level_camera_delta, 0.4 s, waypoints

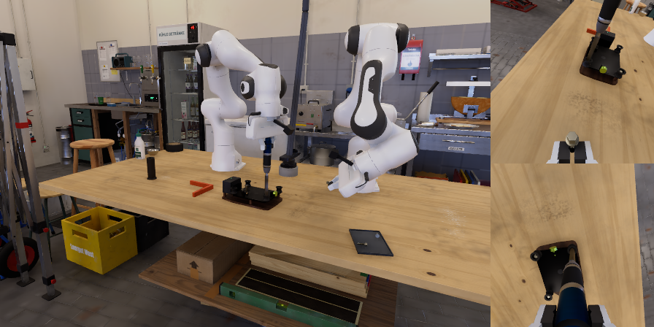R 82 221 1122, 1 100 -1, -68 0 -73, 30. L 292 330 997, -74 59 31, 26 -17 95, 4. Camera 1229, 0 25 97, 100 0 0

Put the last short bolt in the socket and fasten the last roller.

R500504500500500500470 L459472559499510551496
